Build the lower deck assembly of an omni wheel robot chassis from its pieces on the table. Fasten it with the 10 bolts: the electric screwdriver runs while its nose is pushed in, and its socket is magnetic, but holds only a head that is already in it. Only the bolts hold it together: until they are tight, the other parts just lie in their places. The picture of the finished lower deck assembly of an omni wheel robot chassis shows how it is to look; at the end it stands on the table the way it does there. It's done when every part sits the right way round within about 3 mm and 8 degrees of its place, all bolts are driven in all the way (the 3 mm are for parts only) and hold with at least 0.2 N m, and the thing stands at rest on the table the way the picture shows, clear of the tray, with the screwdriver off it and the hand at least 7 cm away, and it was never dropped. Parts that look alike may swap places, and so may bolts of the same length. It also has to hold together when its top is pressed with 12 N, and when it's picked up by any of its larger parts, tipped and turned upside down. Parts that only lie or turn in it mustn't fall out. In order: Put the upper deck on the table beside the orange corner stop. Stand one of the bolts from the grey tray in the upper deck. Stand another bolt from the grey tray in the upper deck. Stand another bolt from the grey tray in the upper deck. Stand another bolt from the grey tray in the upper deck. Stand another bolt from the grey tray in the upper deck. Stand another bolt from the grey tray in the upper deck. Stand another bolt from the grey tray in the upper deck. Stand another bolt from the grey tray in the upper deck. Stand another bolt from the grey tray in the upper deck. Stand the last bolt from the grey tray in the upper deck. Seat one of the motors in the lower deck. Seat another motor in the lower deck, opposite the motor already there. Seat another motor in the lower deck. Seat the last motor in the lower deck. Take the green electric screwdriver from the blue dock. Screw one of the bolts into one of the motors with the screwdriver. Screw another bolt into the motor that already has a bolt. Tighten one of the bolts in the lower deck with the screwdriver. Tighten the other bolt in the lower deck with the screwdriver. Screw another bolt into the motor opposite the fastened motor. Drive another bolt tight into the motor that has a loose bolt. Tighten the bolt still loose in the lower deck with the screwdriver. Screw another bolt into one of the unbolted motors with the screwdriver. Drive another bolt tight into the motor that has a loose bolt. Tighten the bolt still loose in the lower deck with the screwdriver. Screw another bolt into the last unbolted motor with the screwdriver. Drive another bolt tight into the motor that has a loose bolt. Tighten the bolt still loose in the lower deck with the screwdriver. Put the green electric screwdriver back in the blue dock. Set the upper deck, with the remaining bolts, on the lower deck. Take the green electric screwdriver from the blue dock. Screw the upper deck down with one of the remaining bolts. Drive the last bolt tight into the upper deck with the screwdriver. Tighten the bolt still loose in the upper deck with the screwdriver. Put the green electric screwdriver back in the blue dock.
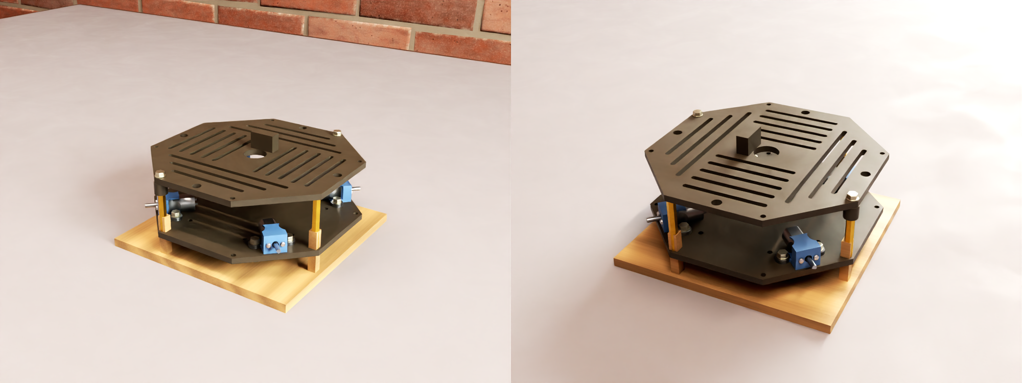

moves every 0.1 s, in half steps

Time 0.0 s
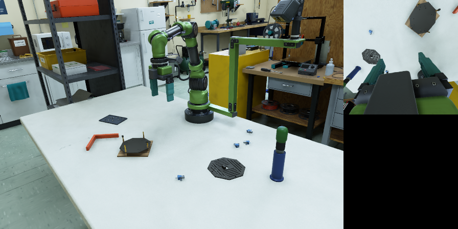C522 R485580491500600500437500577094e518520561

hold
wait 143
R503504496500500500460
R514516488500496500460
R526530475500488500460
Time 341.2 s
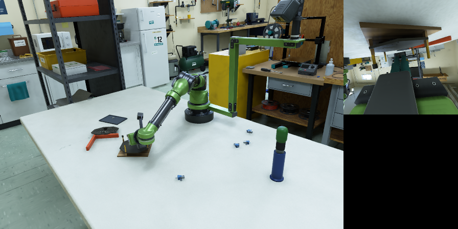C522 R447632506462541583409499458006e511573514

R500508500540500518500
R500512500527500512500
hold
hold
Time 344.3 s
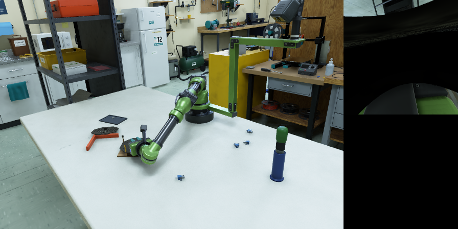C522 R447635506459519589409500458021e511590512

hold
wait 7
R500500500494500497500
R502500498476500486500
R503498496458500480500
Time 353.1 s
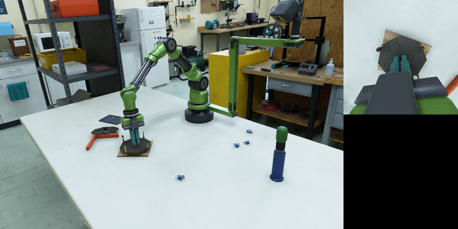C522 R449637503504600492409500458009e491535553

R500500500500500500497
hold
hold
hold
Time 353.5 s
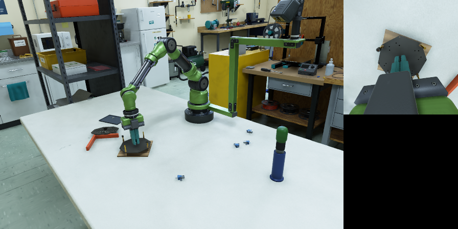C522 R449637503504600492409500458006e491535553

R500500500500500500497
R500500500500500500504
hold
hold
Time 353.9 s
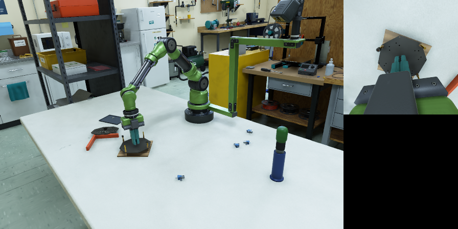C522 R449637503504600492409500458005e491535553

hold
hold
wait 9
R498482502500506500500
R495458503500514500500
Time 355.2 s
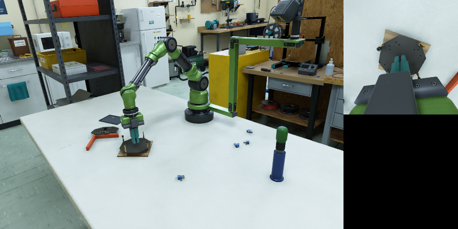C522 R449634503504600492408500461006e491534553

R484448510500532500500
R473450520500550498500
R459464533498558498500
R446480543498560498500
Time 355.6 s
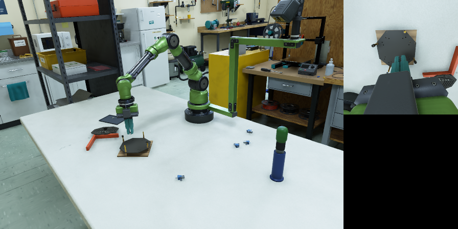C522 R443626507502600491400501491006e494530556

R441494548498560498500
R441500548498560498500
R441500548498560498500
R441500548496558497500
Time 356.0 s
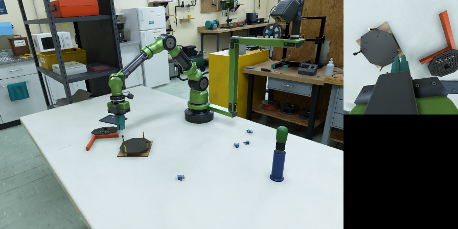C522 R429625519499599489409504541006e491532558

R441500546496558497500
R439502544496560497500
R441502544496560497500
R441500546494560497500
